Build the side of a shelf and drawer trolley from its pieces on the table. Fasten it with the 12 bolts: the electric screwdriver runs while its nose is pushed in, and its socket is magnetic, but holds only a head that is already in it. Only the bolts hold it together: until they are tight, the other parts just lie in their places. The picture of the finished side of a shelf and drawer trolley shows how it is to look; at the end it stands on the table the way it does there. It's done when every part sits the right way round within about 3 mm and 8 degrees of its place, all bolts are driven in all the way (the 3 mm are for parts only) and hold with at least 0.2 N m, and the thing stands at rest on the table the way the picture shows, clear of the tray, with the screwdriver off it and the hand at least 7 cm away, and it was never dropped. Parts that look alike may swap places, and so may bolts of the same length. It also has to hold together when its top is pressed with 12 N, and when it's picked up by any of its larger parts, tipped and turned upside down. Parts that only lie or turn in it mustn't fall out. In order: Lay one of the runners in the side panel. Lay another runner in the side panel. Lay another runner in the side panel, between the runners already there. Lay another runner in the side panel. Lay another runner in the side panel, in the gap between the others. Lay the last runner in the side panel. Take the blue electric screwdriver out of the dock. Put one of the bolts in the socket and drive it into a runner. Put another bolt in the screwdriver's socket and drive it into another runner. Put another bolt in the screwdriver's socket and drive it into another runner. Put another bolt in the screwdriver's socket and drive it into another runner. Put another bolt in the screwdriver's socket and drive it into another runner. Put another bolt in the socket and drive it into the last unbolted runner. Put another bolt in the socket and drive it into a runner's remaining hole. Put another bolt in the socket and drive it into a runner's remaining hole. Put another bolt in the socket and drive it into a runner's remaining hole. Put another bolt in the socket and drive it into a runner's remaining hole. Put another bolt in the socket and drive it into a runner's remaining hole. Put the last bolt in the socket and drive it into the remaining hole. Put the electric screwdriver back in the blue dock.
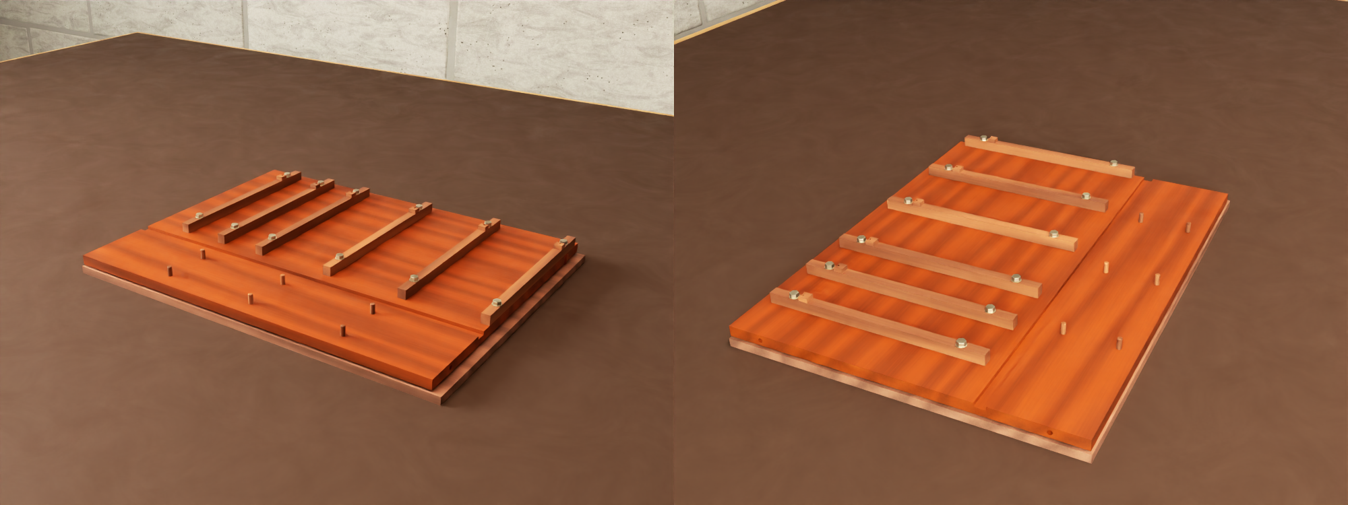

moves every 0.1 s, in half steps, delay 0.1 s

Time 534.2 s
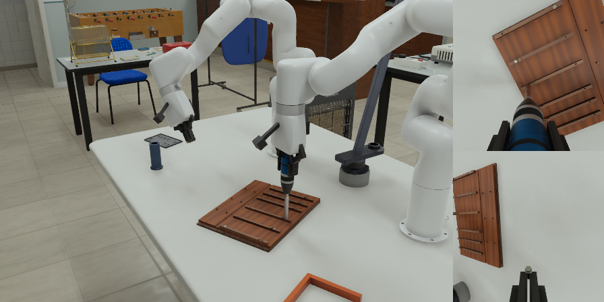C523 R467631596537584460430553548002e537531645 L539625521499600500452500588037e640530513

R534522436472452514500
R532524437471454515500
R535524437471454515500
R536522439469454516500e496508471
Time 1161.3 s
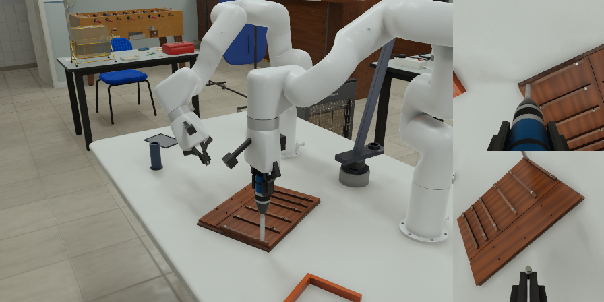C523 R482641569549574454413536465002e531534637 L520625494500600500453500588037e621530507

R532524437468458518500
R535524437468460518500
R538522437468464515500
R548520436474472513500
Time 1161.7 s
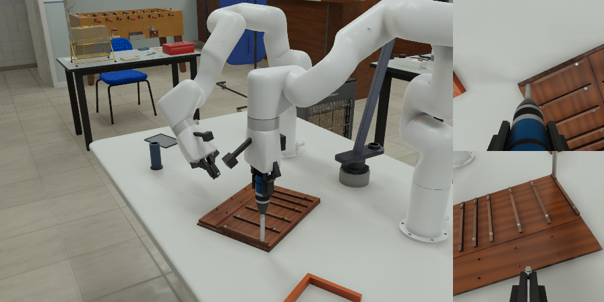C523 R489646555554570453426513434002e527537630 L520625494500600500453500588037e621530507

R557518428480480510500
R567518425487488506500
R570522428
R558528441
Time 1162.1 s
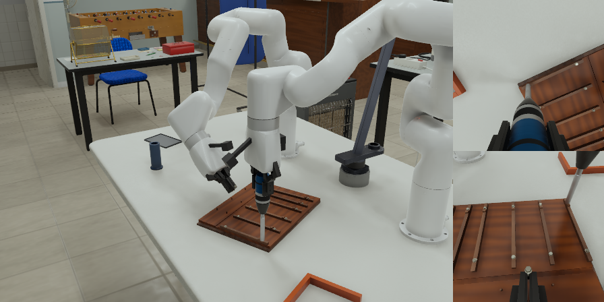C523 R501650540557567452435500424002e527540625 L520625494500600500453500588037e621530507

R547536456
R529542472
R517538483
R509530489
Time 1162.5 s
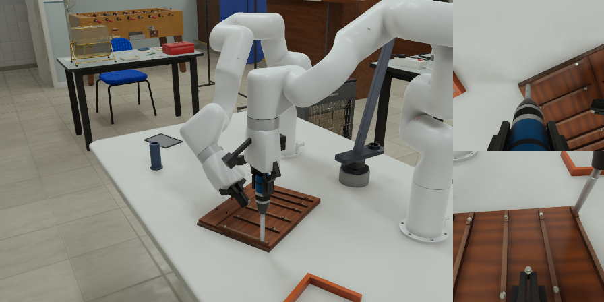C523 R510657531556567451435500424002e526543619 L520625494500600500453500588037e621530507

hold
hold
hold
hold
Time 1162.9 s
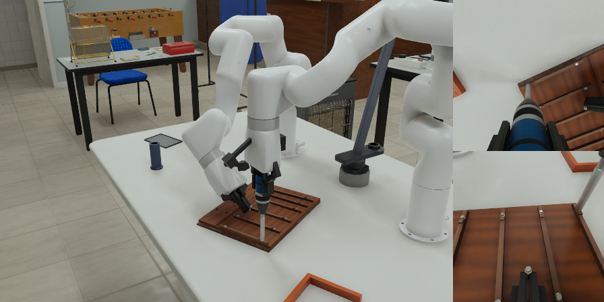C523 R511660531556567451434500424002e525545617 L520625494500600500453500588037e621530507

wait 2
R500502500
R500506500
R500510500
R500510500
R500510500
